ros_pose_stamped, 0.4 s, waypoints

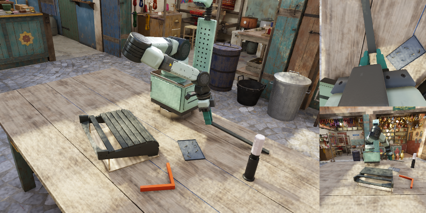R 79 289 101, -13 28 -95, 91 42 0, 23. Camera 998 838 713, -63 -62 -47, -71 70 5
pose: {position: {x: 0.0793, y: 0.2893, z: 0.1011}, orientation: {x: -0.534, y: -0.831, z: -0.084, w: 0.135}}
gripper: {position: 0.0232}

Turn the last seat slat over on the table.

pose: {position: {x: 0.0848, y: 0.2781, z: 0.0518}, orientation: {x: -0.539, y: -0.825, z: -0.092, w: 0.143}}
gripper: {position: 0.0134}
